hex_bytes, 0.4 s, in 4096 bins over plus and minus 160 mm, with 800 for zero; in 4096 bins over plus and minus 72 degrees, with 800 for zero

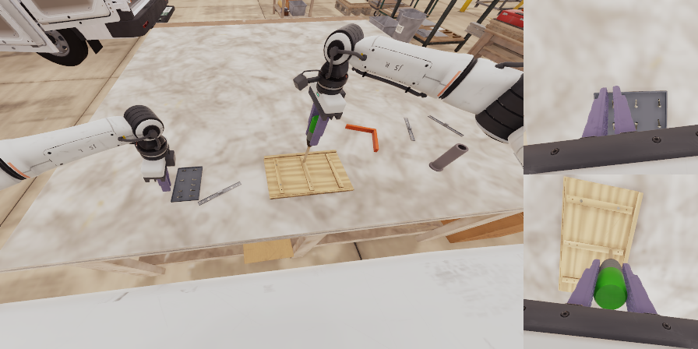R 167 405 431, -1 100 1, -14 -1 99, 38. L -322 507 303, -23 97 -5, -20 0 98, 9. Base. Camera 561, 0 82 57, 100 0 0

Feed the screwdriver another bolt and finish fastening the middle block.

7F9800808800800800C828038027F9800800800EC7800800800
